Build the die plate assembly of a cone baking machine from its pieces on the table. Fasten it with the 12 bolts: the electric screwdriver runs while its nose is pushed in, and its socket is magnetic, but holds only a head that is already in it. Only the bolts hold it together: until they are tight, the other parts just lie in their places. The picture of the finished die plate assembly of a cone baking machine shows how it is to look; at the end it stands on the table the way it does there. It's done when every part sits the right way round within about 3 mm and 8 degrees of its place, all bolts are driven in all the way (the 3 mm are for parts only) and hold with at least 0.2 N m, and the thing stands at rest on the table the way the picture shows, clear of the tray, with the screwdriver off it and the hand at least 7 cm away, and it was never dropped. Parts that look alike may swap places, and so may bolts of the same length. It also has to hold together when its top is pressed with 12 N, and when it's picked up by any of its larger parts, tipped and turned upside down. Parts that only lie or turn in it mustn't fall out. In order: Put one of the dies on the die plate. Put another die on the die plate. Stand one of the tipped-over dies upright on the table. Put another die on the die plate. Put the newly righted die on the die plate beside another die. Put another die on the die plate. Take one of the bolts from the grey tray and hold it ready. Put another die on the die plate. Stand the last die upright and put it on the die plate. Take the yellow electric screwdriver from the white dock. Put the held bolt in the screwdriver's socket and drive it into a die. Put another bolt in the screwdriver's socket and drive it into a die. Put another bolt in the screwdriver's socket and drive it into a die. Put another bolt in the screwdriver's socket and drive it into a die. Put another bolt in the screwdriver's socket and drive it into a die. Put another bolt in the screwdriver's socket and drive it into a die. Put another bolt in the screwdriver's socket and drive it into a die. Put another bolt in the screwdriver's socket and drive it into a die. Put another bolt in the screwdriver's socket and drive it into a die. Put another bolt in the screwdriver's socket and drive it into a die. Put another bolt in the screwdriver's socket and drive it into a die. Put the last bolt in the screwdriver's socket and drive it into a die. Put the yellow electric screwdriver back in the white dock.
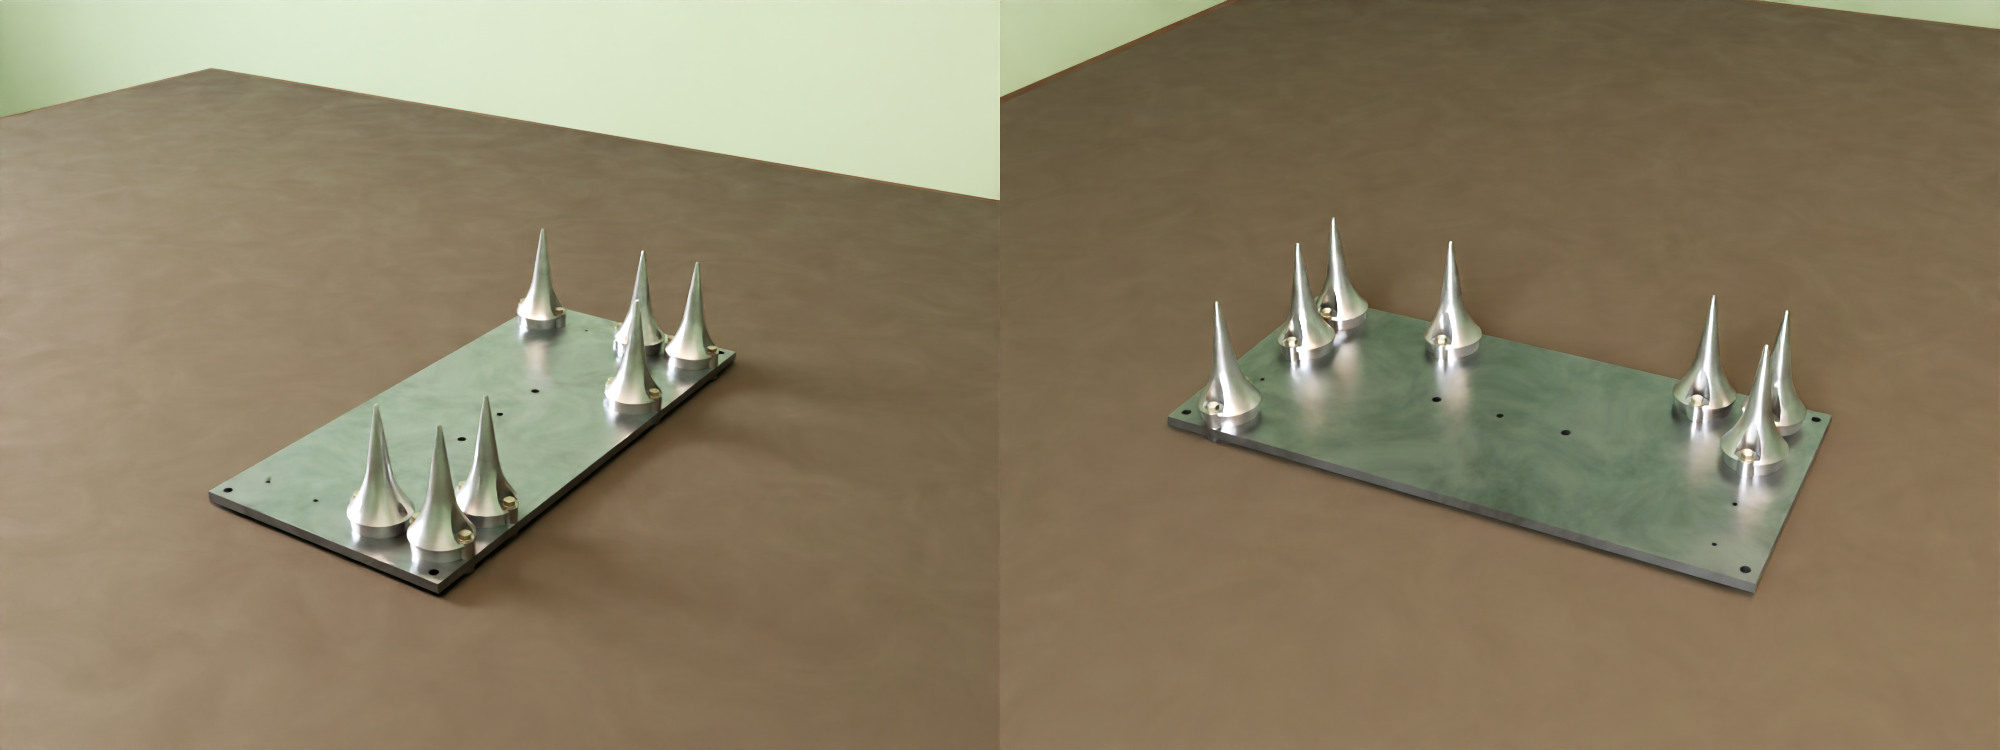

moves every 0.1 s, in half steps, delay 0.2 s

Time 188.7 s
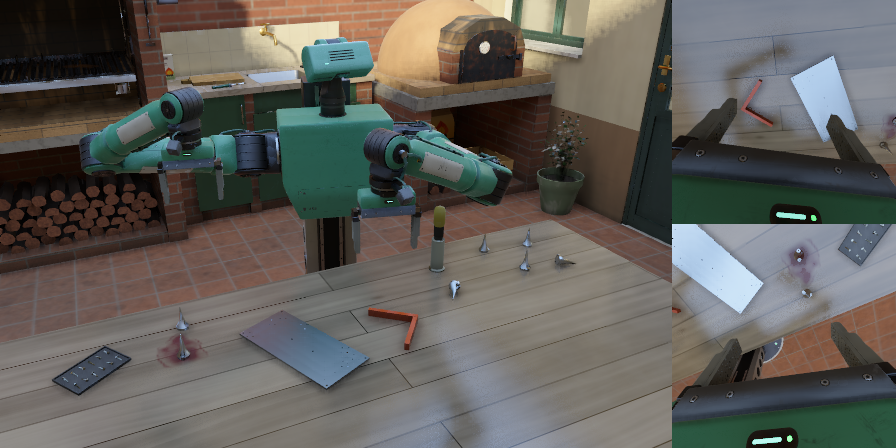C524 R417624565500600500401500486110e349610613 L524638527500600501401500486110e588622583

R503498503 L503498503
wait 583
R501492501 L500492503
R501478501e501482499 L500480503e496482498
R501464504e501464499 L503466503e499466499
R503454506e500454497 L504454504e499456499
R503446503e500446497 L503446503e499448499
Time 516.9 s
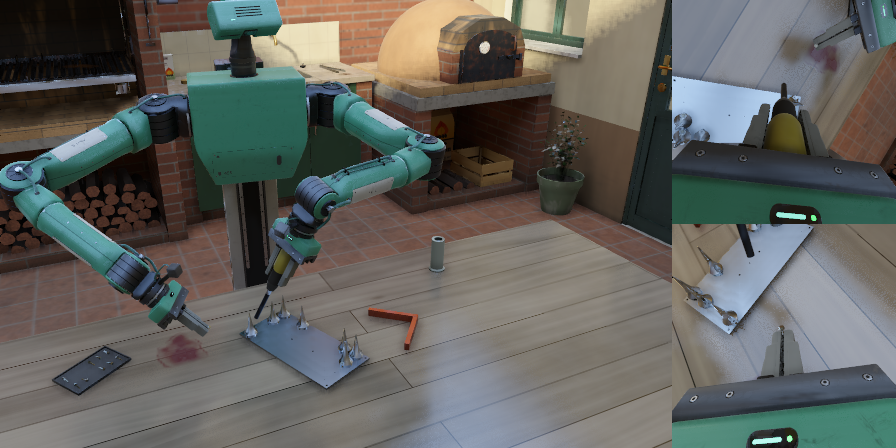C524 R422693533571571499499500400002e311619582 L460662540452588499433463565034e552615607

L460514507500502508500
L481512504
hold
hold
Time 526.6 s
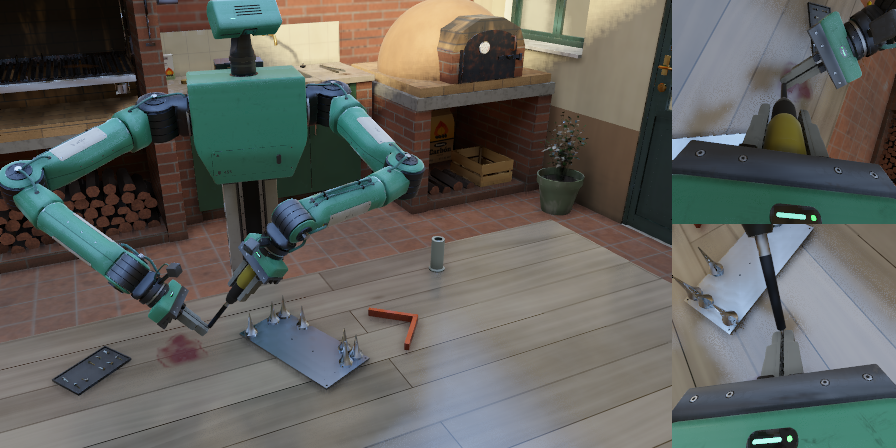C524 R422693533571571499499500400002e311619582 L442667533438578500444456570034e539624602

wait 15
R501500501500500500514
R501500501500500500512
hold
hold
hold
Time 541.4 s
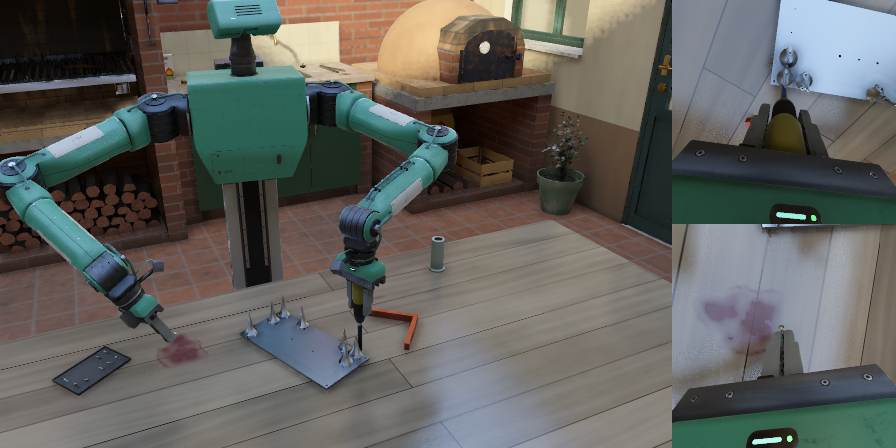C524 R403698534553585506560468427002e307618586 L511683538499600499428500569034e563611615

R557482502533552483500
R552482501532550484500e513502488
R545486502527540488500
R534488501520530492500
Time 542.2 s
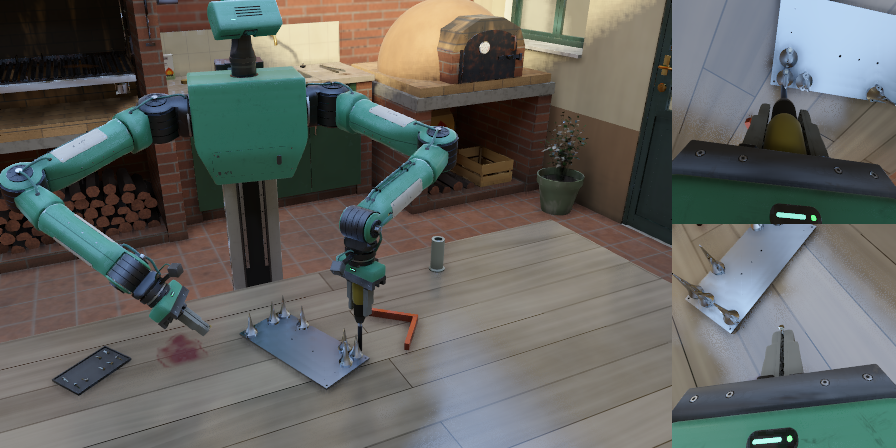C524 R423693534571571499499500400002e311621582 L511684538499600500428499569034e563611615

hold
hold
hold
L503508503
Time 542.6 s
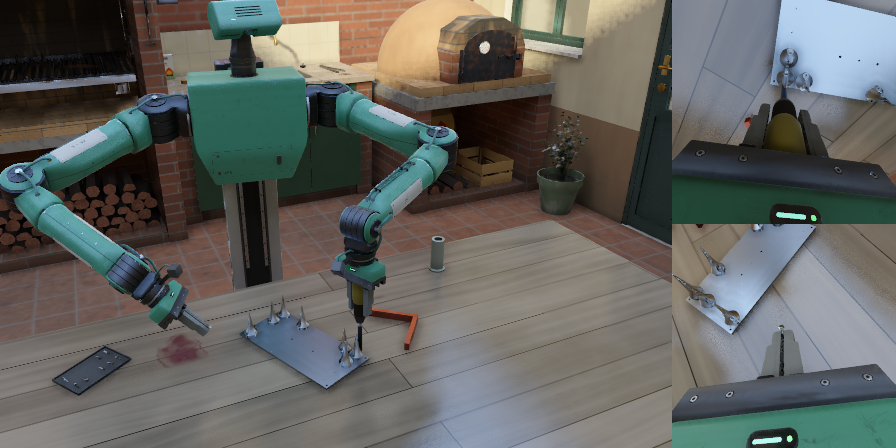C524 R423693534571570500499501400002e311621582 L511684538499600500428500569034e563611615

L503510503
hold
R501498501
hold
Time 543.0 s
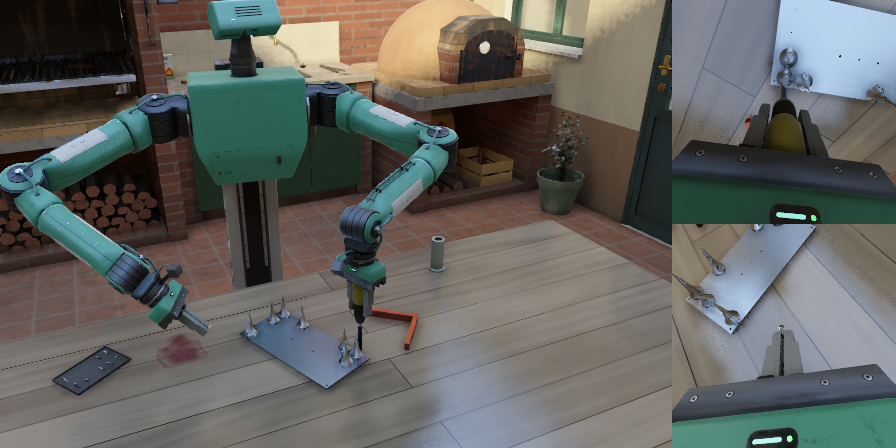C524 R422693534571570500499500400002e311621582 L511684538499600499428500569034e563612615

hold
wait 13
L500488503e499490499
L500462503
L491434502
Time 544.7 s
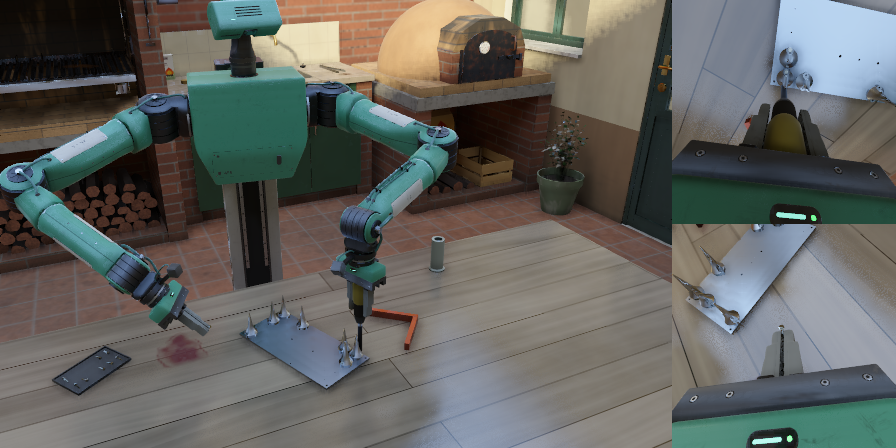C524 R423693534571570500499500400002e311621582 L511684538499600499428500569034e563612615

L477414505
L445426508499500514500e492476488
L410454509500500530500
L395474507500500535500
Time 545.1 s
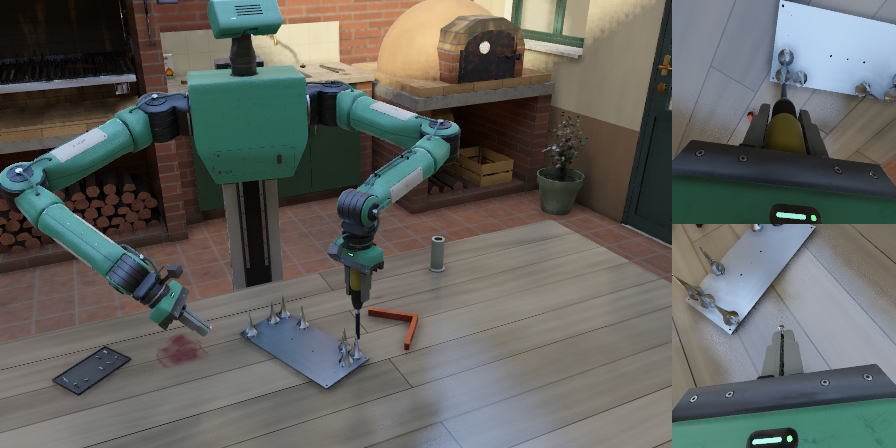C524 R423693533571570500499500400002e311621582 L507670538498600499428499569034e563604614

L391482506500500535500
L388486508499500534500e474528481
L386486510499500534500
L385486508499500534500
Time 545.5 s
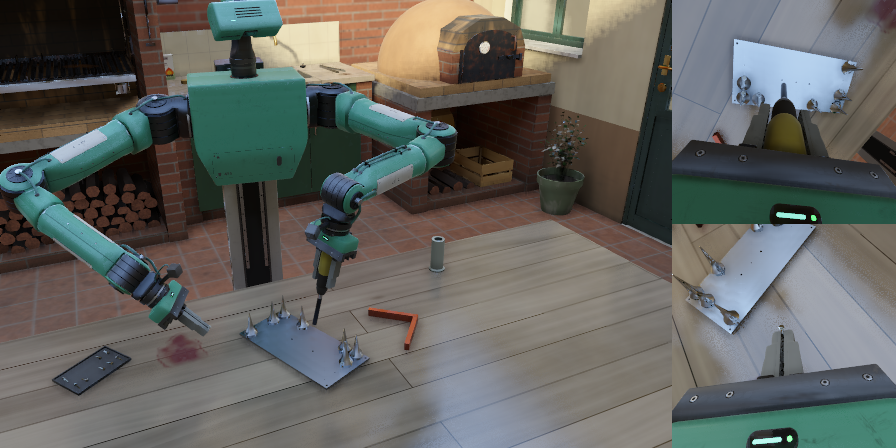C524 R423693533571570500499501400002e311621582 L487665540475597499430483569034e560608612

L388488506500500535500e465538480
L394488506502500534500
L402490503500498533500
L425500504499498523500
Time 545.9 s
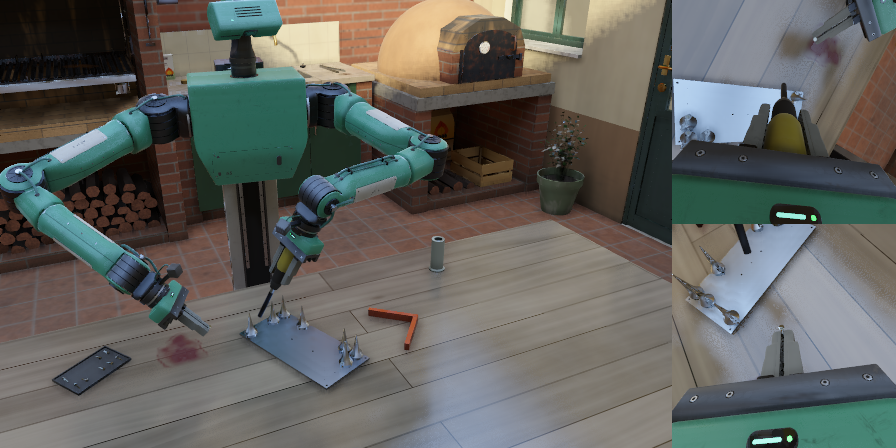C524 R423693534571570500499500400002e311621582 L462662541452588499437466569034e554615608

L452512504
L476512503
hold
hold
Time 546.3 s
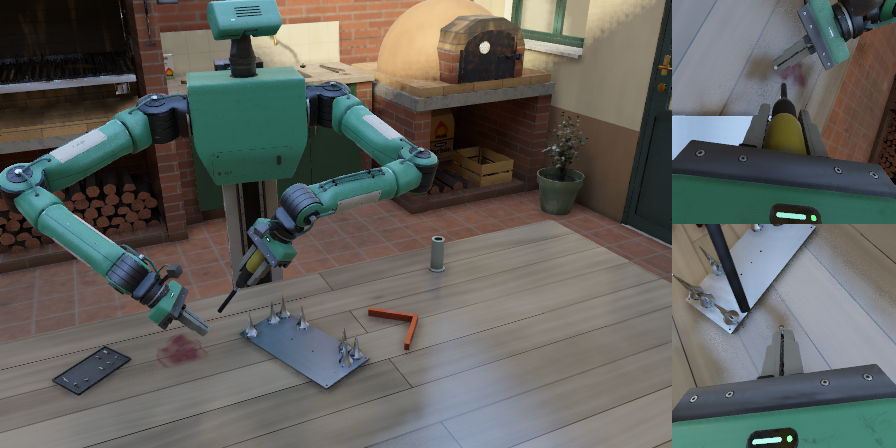C524 R423693533571570500499500400002e311621582 L445663542439579499442456569034e548622606

hold
hold
hold
hold
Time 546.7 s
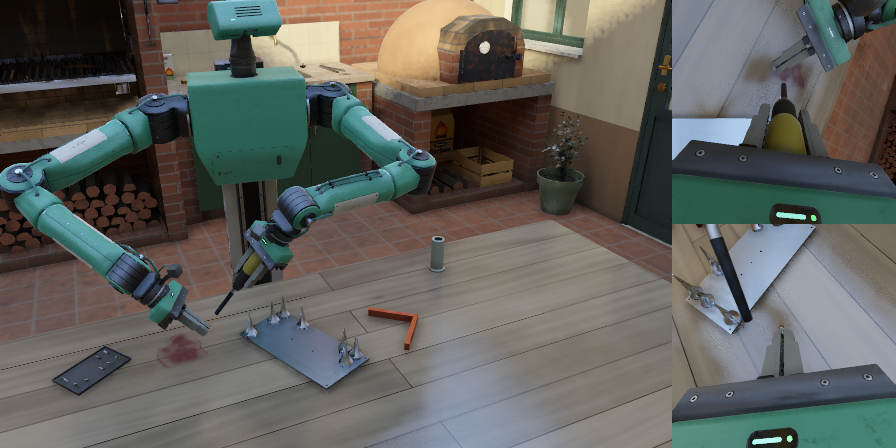C524 R423693533571570500499500400002e311621582 L444664542439579499442456569034e547623605

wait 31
L500498494506494500500
L499502479515480502500
L498502469523470501500
L500502467524468500500e474490483
L498502474518476499500
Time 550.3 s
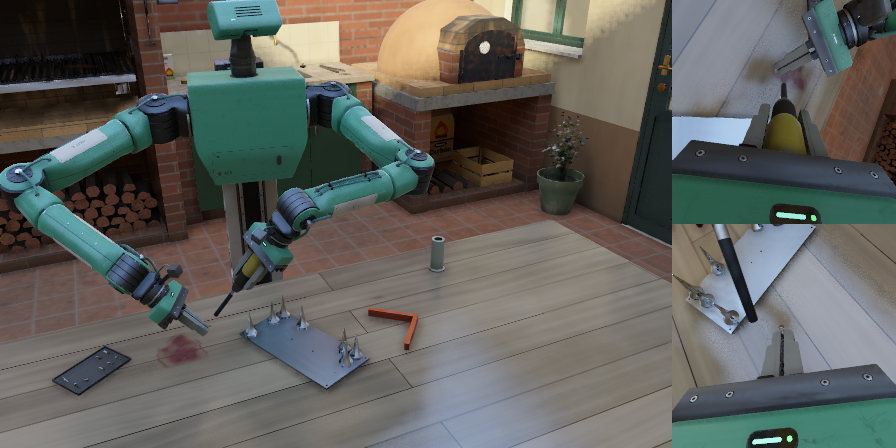C524 R423693534571570500499500400002e311621582 L444664539438579500438452562034e545623604

L496504487508488500500
L497504497503494500500
hold
R500496503
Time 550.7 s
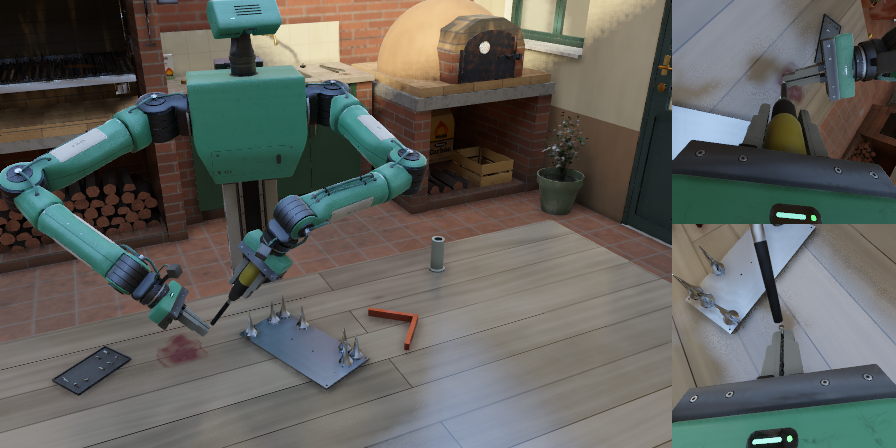C524 R422693533571570500499500400002e311620582 L443666533439579500428445543034e541622602

L503496503
hold
hold
hold
